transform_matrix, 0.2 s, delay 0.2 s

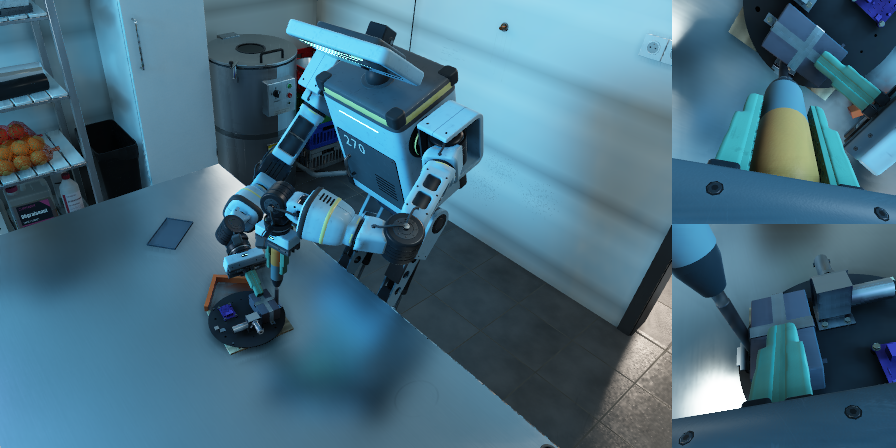R 566 98 67, 14 91 -38, 99 -15 1, 0. L 530 137 170, 4 0 -100, 25 -97 1, 34. Base. Camera 1127 1029 1113, -53 -60 -60, -77 64 5
right matrix: 0.046 0.989 0.141 0.566 0.379 -0.147 0.914 0.098 0.924 0.011 -0.381 0.067; gripper: 0.000
left matrix: 0.966 0.254 0.040 0.530 0.254 -0.967 0.001 0.137 0.039 0.009 -0.999 0.170; gripper: 0.034
base: 0.000 0.000 0.000

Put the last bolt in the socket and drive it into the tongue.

right matrix: 0.061 0.989 0.134 0.563 0.417 -0.147 0.897 0.095 0.907 0.001 -0.421 0.049
left matrix: 0.966 0.254 0.051 0.531 0.254 -0.967 -0.004 0.136 0.049 0.017 -0.999 0.178; gripper: 0.000
